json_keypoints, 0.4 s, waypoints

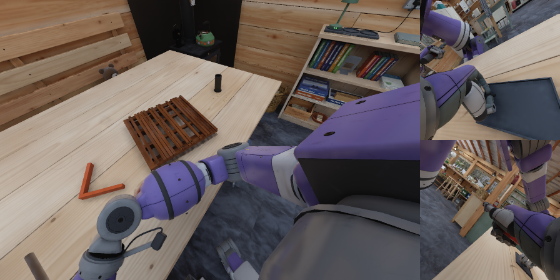R 174 202 89, -34 48 -81, -55 60 58, 0, tips 66 95 80, 21 33 66, 5 32 67, -11 32 65. L 312 519 6, -6 -4 -100, 74 67 -7, 0, tips 18 -36 106, 18 -58 107, 6 -44 74, -10 -40 66. Base. Head -38 52. Camera 162 -46 486, 48 -38 -79, -61 -79 0
{"right": {"points": [214.4, 144.6, 186.7, 179.5, 195.9, 83.5, 168.5, 207.9, 95.2], "thumb": [65.8, 94.5, 79.8], "index": [21.3, 32.7, 66.4], "middle": [4.8, 32.3, 67.3], "ring": [-11.5, 32.0, 65.3]}, "left": {"points": [319.1, 523.8, 126.1, 319.9, 525.4, 5.6, 304.8, 511.7, 7.1], "thumb": [17.7, -35.6, 106.2], "index": [18.4, -58.2, 107.4], "middle": [6.4, -43.9, 74.2], "ring": [-10.3, -40.4, 66.1]}, "base": [0.0, 0.0, 0.000], "head": [-0.662, 0.909]}

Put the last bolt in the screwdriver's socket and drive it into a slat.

{"right": {"points": [214.3, 144.9, 188.0, 178.9, 195.6, 84.7, 168.0, 207.7, 96.3], "thumb": [63.6, 96.2, 79.4], "index": [21.4, 33.1, 64.0], "middle": [4.9, 35.8, 60.2], "ring": [-11.9, 35.8, 58.2]}, "left": {"points": [319.2, 523.9, 114.4, 319.9, 525.6, -6.0, 305.2, 512.1, -4.7], "thumb": [17.6, -35.1, 105.9], "index": [18.0, -58.3, 107.5], "middle": [6.4, -43.9, 73.7], "ring": [-10.3, -40.4, 66.2]}, "base": [0.1, 0.0, 0.000], "head": [-0.659, 0.908]}
